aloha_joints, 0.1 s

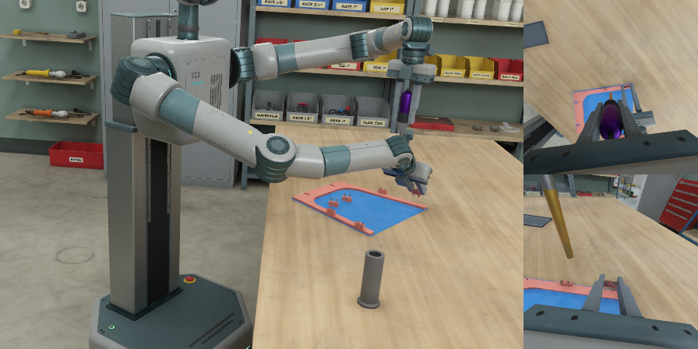R joints 68 -7 -67 51 -90 53 -44, 710 301 55, 5 79 -62, 100 -6 0, 28. L joints 104 44 -86 90 -80 105 -46, 638 304 258, -1 1 -100, 100 -6 -1, 34. Torso joints 595. Base. Camera 1167 -1331 632, -50 80 -33, 84 54 6
[1.817, 0.776, -1.495, 1.570, -1.395, 1.827, -0.809, 0.27, 1.193, -0.129, -1.171, 0.888, -1.562, 0.922, -0.774, 0.22, 0.595, 0.000, 0.000, 0.000]

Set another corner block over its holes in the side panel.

[1.810, 0.754, -1.502, 1.512, -1.419, 1.814, -0.848, 0.00, 1.185, -0.131, -1.172, 0.881, -1.563, 0.917, -0.784, 0.00, 0.595, 0.000, 0.000, 0.000]
